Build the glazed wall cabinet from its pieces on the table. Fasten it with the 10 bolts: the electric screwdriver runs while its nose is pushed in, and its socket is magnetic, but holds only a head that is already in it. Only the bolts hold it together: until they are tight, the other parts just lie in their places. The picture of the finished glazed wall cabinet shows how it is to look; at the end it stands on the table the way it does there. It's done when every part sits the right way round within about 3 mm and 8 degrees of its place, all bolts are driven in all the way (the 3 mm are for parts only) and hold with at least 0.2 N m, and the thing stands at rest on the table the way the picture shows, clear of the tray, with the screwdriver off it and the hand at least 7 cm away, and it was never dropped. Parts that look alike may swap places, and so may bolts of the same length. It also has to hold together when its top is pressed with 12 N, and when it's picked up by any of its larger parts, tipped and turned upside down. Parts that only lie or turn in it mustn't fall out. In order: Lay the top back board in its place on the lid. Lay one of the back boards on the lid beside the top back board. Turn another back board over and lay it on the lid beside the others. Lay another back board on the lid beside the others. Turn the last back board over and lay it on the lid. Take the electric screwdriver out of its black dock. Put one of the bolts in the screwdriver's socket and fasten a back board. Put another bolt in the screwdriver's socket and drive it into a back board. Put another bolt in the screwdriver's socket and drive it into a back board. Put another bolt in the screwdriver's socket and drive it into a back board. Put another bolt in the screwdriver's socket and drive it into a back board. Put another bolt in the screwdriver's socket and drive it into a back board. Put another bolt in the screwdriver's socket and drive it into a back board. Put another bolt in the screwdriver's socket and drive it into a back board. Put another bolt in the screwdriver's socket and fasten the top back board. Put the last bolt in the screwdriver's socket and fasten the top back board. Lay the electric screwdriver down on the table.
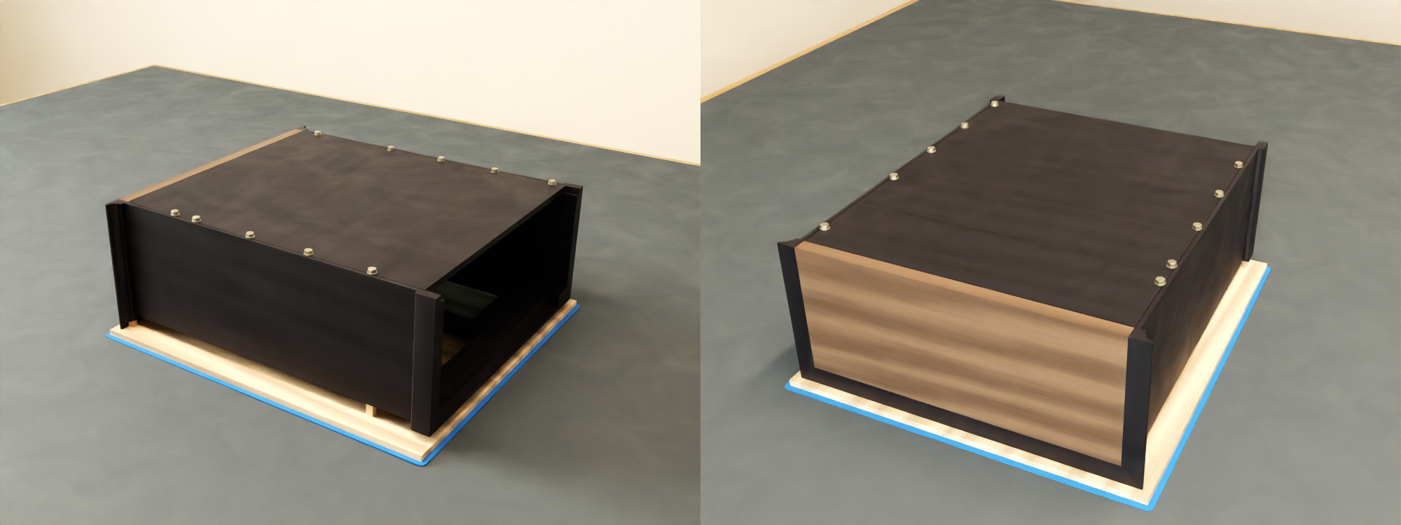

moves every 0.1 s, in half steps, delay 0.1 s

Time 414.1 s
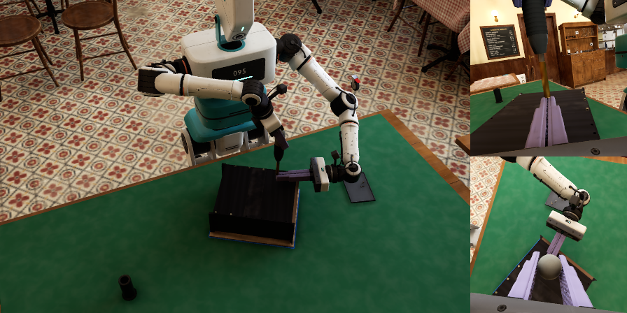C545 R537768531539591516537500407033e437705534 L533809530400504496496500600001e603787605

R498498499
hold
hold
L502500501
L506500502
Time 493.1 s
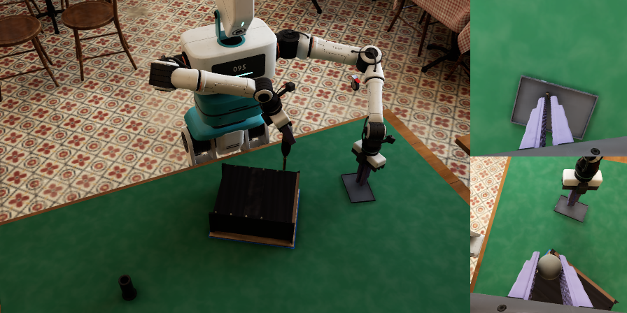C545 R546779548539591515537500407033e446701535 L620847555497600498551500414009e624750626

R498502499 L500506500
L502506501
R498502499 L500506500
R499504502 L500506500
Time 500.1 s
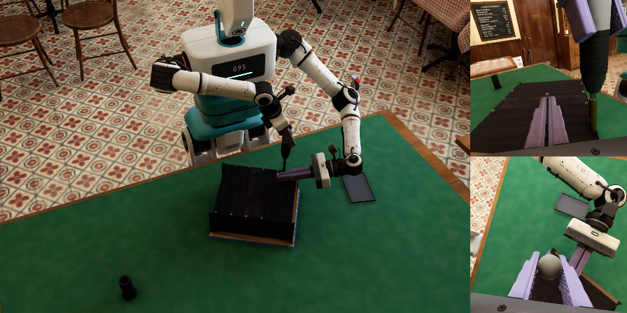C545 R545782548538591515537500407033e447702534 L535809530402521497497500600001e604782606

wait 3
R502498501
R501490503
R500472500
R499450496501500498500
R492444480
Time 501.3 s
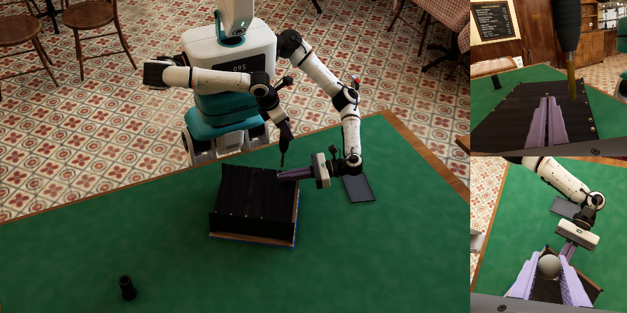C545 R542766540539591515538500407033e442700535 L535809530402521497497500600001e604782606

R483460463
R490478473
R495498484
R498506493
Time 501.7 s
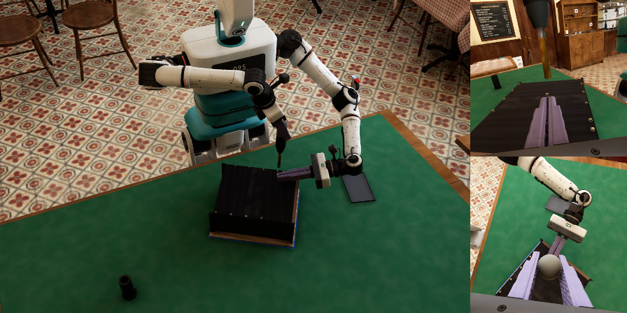C545 R539759532539591515538500407033e439700535 L535809530402521497497500600001e604782606

hold
hold
hold
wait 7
R498504499
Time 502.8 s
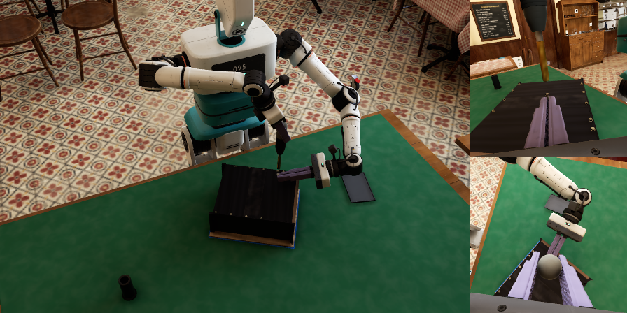C545 R538760532539591515537500407033e438700535 L535809530402521497497500600001e604782606

R499514496
R498520493
R499520497
R498516499
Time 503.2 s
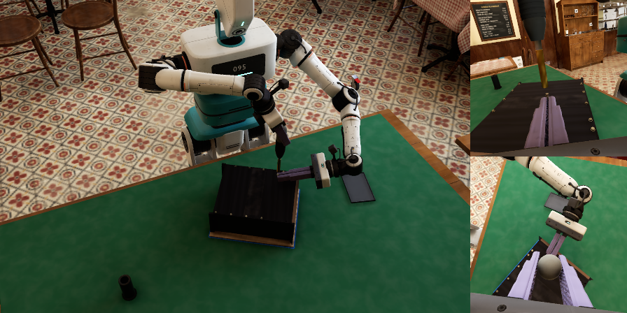C545 R538764531539591515537499407033e438702534 L535809530402521497497500600001e604782606

R499510502
R500506500
R498504499
R498504499
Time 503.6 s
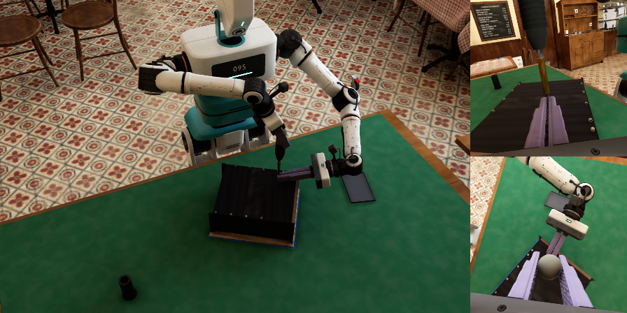C545 R538766531539591515537500407033e438703533 L535809530402521497497500600001e604782606

L500498500
R500504500
R500508500
R499512502
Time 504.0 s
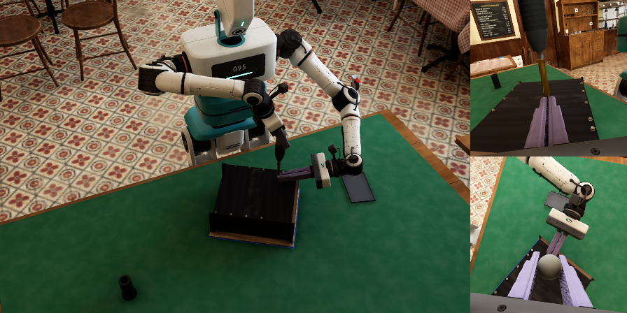C545 R538767531539591515537500407033e438703533 L535810530402521497497500600001e604782606

R499514502
R497514501
R497514501 L499492502500500506500
R499512502 L497494501499500510500
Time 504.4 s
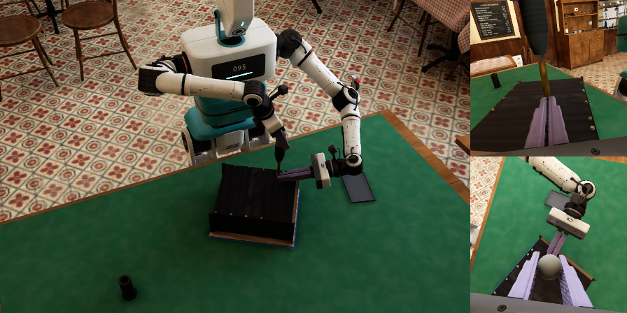C545 R538769531539591515537500407033e438703533 L535810530402522497497500600001e604782606

R499512502500500500500 L496494501499500516500
L496494501499500521500
L497494501499500521500
L496494501498498518500
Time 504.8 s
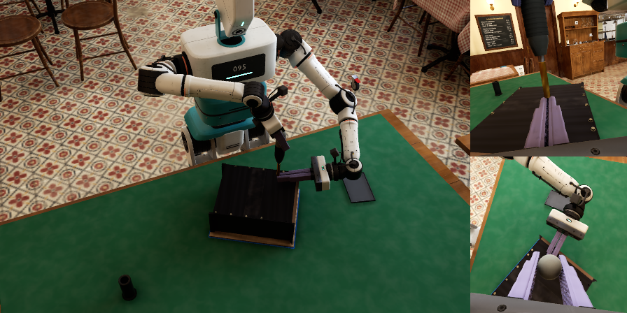C545 R538770531539591516537500407033e438704532 L534810530401510497497500600002e602785605

hold
R500504500
R498498499
R499496497
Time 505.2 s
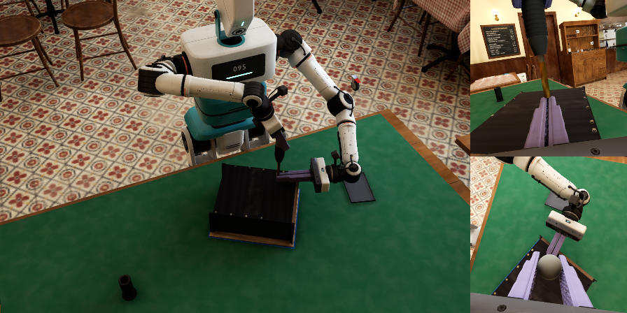C545 R538769531539591516538500407033e438704532 L534810530400505496496500600001e600787605

hold
hold
hold
hold
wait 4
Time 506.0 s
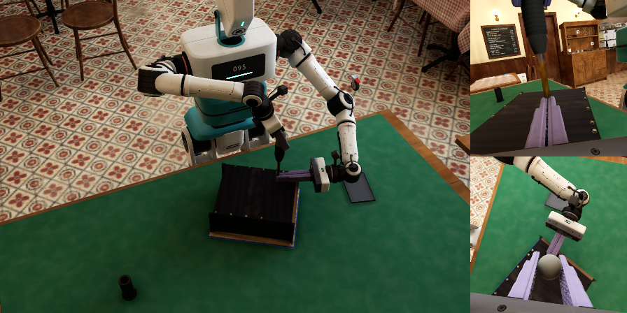C545 R538769531539591516537500407033e438704532 L534809530400505496496500600001e600787605

L500498500500502500514
L500498500500502500509
L499498502499500502500
hold
hold
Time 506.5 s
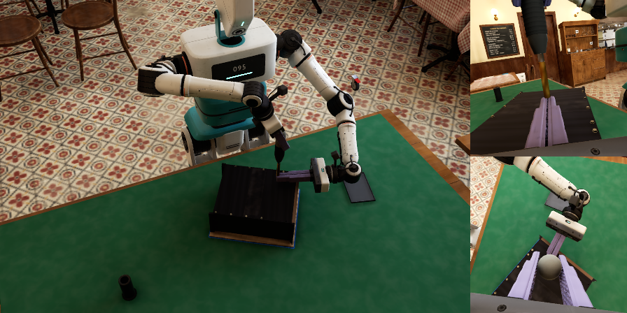C545 R538769531539591516537500407033e438704532 L534810530400505496496500600001e600787605

hold
hold
L502498501
L508498501
R498498499 L523496501
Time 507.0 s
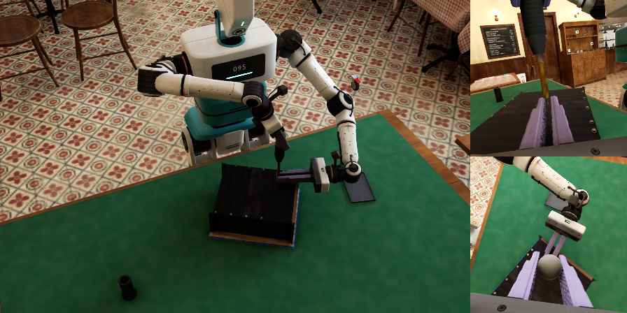C545 R538769531539591516537500407033e438704532 L534810530400505496496500600009e600787605

R498490499 L537494504
R496472499 L543486510
R503452497 L543476517
R505458485 L552462520
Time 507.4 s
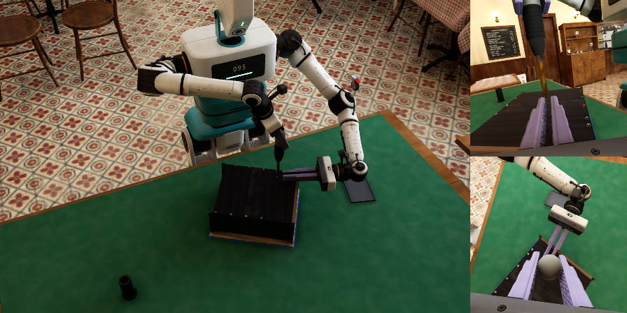C545 R538766530539591516537500407033e438703533 L540808531400504496496500600009e602786606

R507478468 L562452523
R509502448 L568450525
R512520432 L567448527
R510528421 L566448529
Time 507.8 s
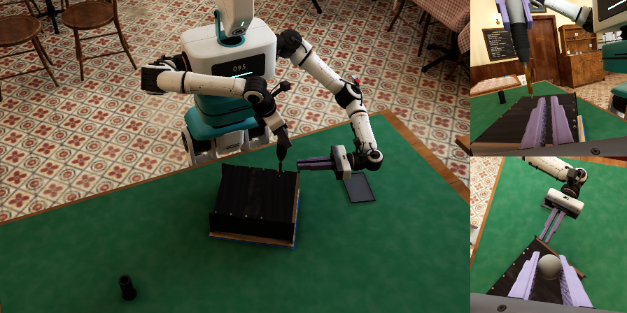C545 R539761523539591516538500407033e441704533 L554798536400504496496501600009e608781611

R510528415 L562448528e528466518
R511530411 L550458521
R511532413 L533472513
R511528425 L516486508
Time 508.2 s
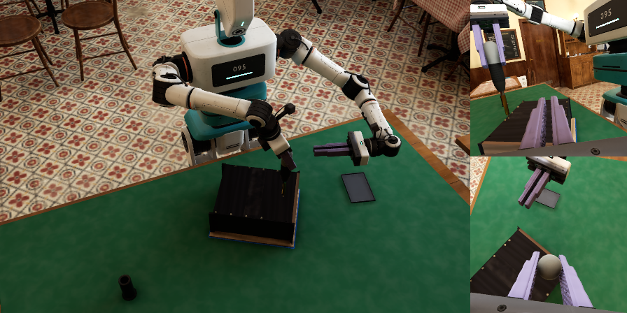C545 R542768505539591516538500407033e449712529 L567787542400505496496500600009e614774616

R511522443
R510518465
R506516483
R502508494
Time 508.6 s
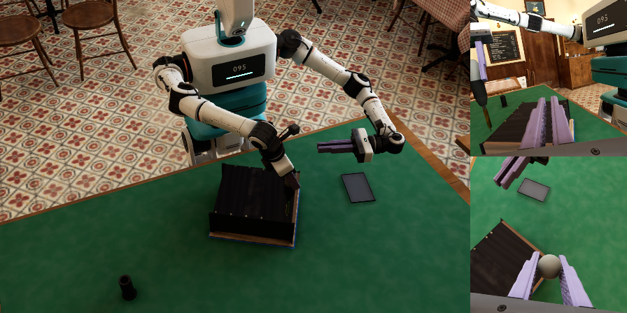C545 R544774492539591516538500407033e460720529 L569785543400504496496500600009e615773616

hold
hold
hold
R500498500
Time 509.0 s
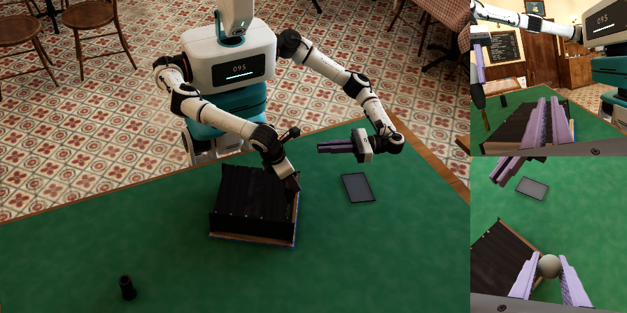C545 R544776491539591515537500407033e461721529 L569785543400504496496500600009e615773616

hold
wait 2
R498504499
R495510496
R493512496
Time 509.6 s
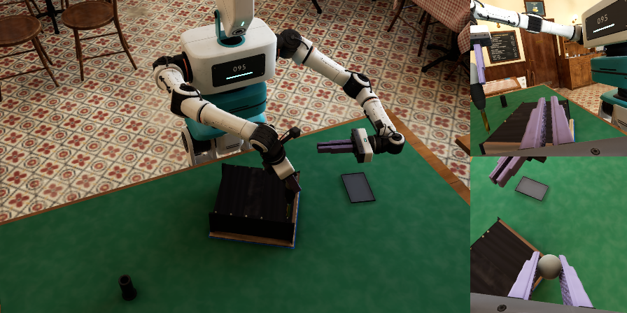C545 R544776491539591515537500407033e461721529 L569785543400504496496500600009e615773616

R496510499 L500500500
R498506499
R498502499
R498500499
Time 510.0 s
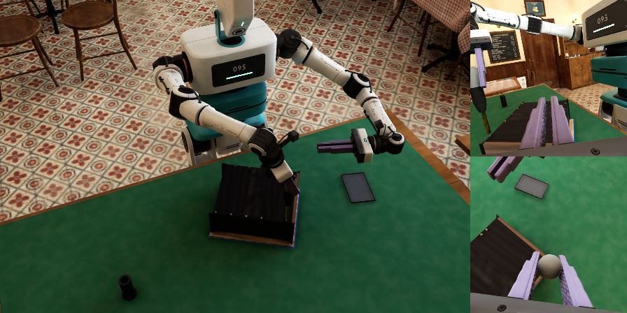C545 R543779490539591515537500407033e459722528 L569785543400504496496500600009e615773616

R499500502
R499502502
R500502500
R500502500
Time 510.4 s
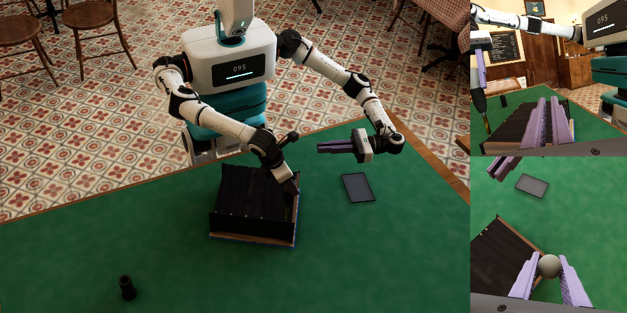C545 R543780490539591515537500407033e459722528 L569785543400504496496500600009e615773616

R500504500
hold
hold
hold
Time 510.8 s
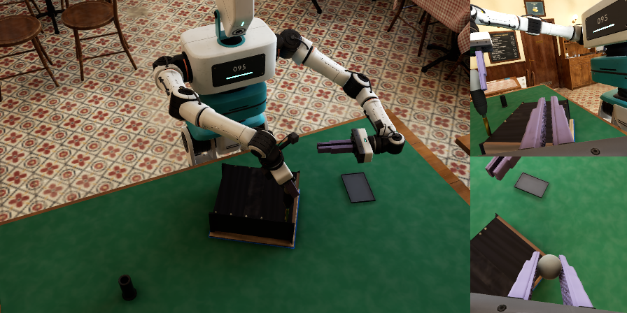C545 R543781490539591516537500407033e459723528 L569785543400504496496500600009e615773616

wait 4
R499498502
R499502502
R499506502
R497508501
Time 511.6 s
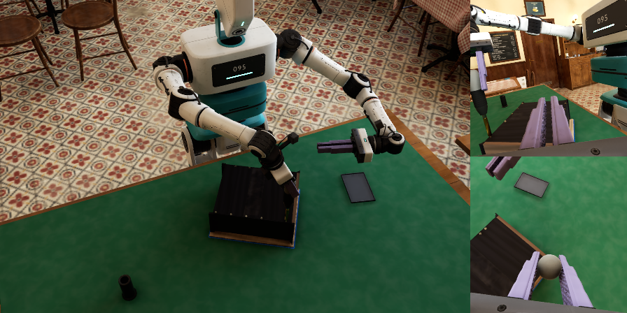C545 R543781491539591515537500407033e459723528 L569785543400504496496500600009e615773616

R497508501
R500512500
R501512498
R503510499
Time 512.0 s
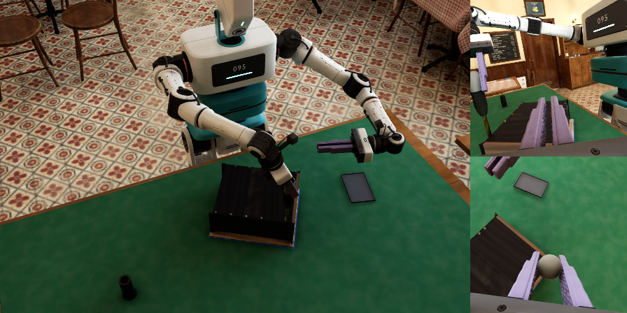C545 R543782491539591515537499407033e458723528 L569785543400504496496500600009e615773616

R503510499
R502510501
R501510503
R497510501
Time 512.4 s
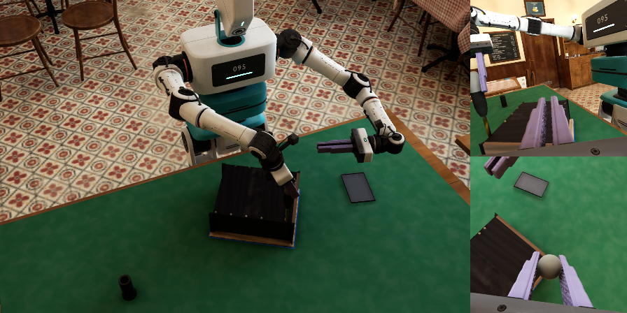C545 R543782491539591515537500407033e459724528 L569785543400504496496500600009e615773616

R496508499
R499510496
R502510494
R503510497
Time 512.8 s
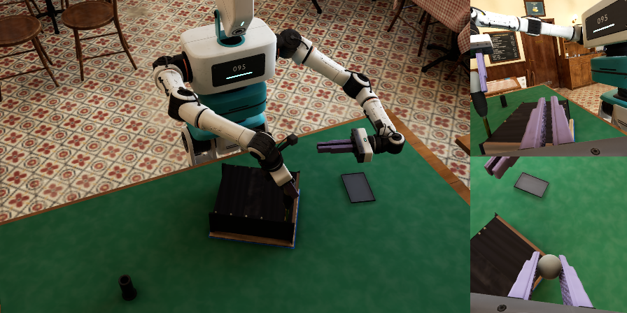C545 R543782490539591516537500407033e459724528 L569785543400504496496500600009e615773616

R504512501
R502512501
R498510499
hold
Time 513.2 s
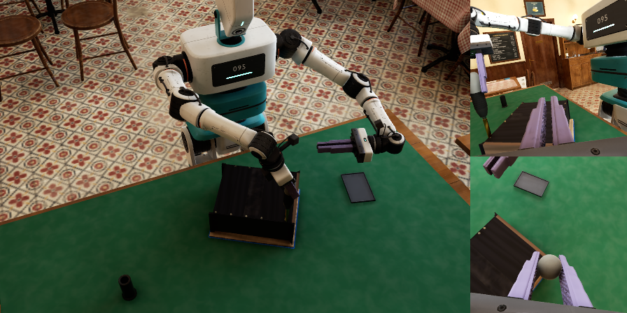C545 R543782490539591515537500407033e460724528 L569785543400504496496500600009e615773616

hold
hold
R500512500
hold
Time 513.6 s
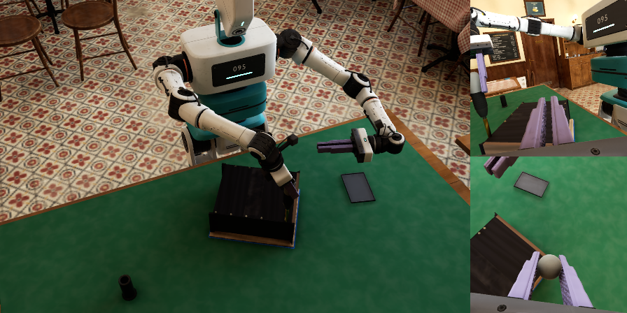C545 R543782490539591515537500407033e459724528 L569785543400504496496500600009e615773616

hold
hold
R502512501
hold
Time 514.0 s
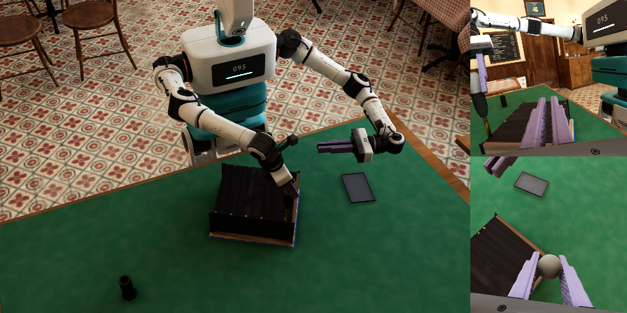C545 R543783490539591515537500407033e459724528 L569785543400504496496500600009e615773616

hold
hold
hold
R501510498
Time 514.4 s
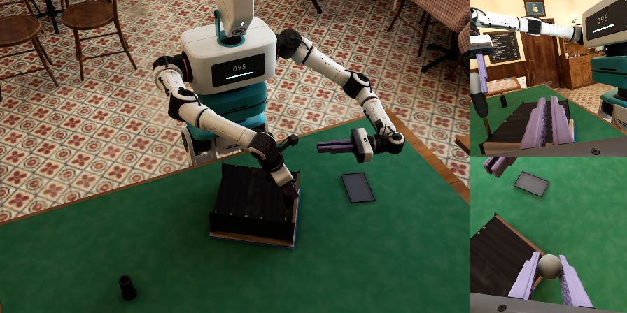C545 R543783490539591515537500407033e459724528 L569785543400504496496500600009e615773616

hold
hold
R502512501
hold
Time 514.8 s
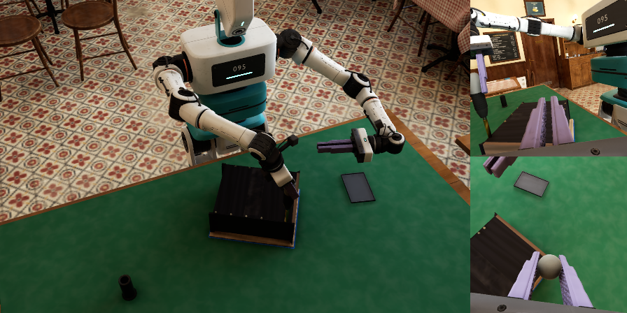C545 R543783490539591516537500407033e459724528 L569785543400504496496500600009e615773616

hold
hold
hold
hold
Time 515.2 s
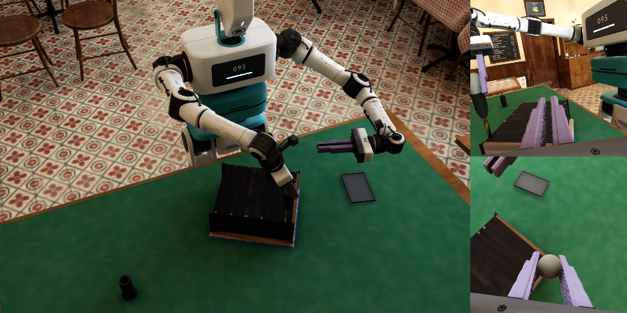C545 R543783491539591516538500408033e459724528 L569785543400504496496500600009e615773616

R501510498
hold
R500508500
R500504500
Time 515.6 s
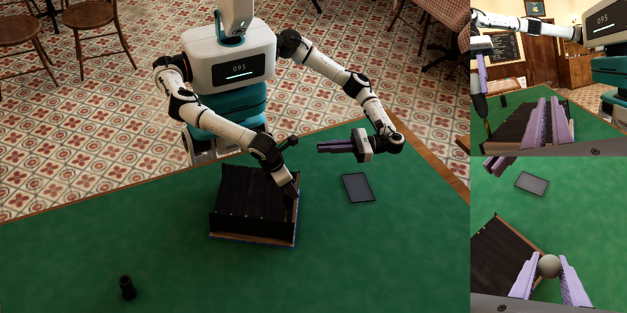C545 R543783491539591515537500407033e459724528 L569785543400504496496500600009e615773616

R500500500
hold
hold
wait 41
R502504501e497522495
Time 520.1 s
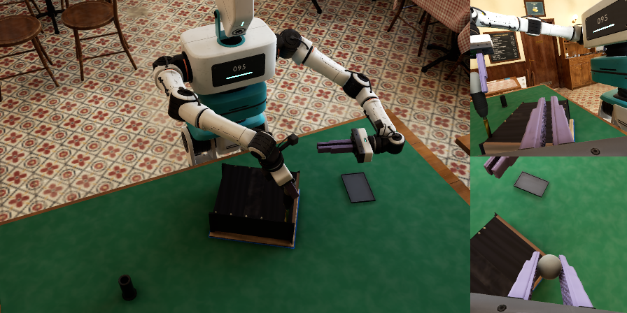C545 R543782491539591515537500407033e459724528 L569785543400504496496500600009e615773616

Re497536490
Re497538490
Re496536492
Re498536493
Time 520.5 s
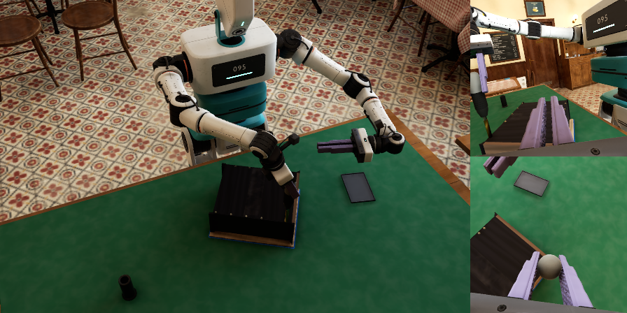C545 R544782491538591515538499407033e459729526 L569785543400504496496500600009e615773616

Re501538496
Re505538497
Re506536500
Re508534501
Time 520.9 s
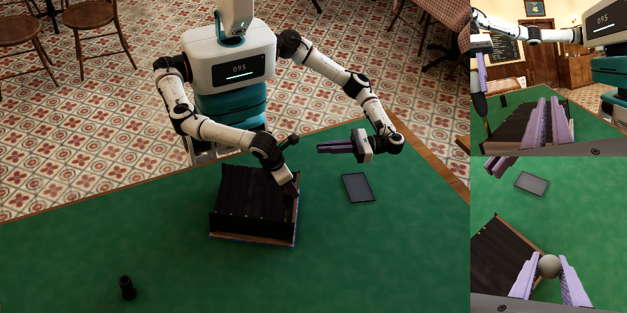C545 R544782491539591515537499407033e459736526 L569785543400504496496500600009e615773616

Re510536501
Re513534505
Re515532505 Le499500497
Re516532508
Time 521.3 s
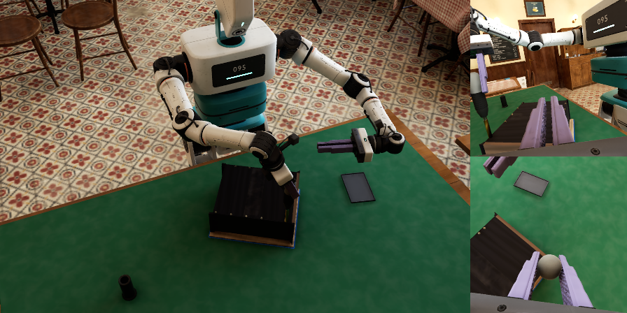C545 R543782491539591515537499407033e462743526 L569785543400504496496500600009e615774616

R500504500e518528508
Re518526508
R500498500
R500488500
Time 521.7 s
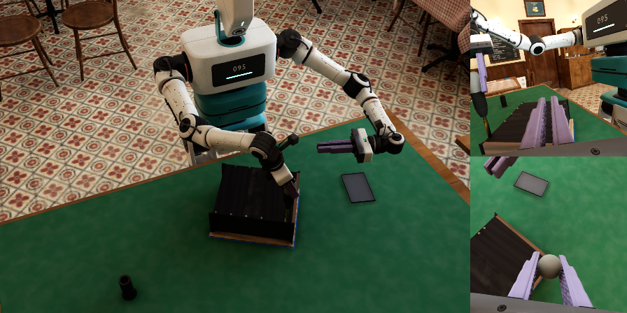C545 R543782491539591515537500407033e466749528 L569785543400504496496500600009e615773616

R496472499
R488458498496498499500
R476474496488492498500
R461502491479486495500
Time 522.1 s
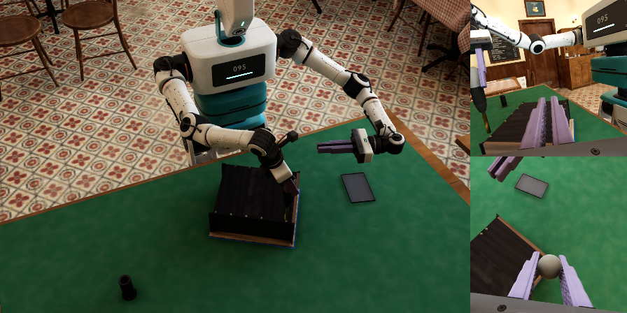C545 R542778490539591515538499407033e466747528 L569785543400504496496500600009e615773616

R443528489470480494500
R430542489466476495500
R417548489461472495500
R410552491456470498500
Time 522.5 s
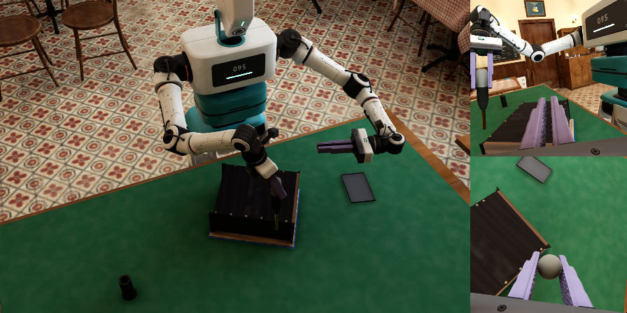C545 R530783488542591500550477416033e449759525 L569785543400504496496500600009e615773616

R410552491456472500500
R413550489457472502500
R413548489456472506500
R411550489455474508500
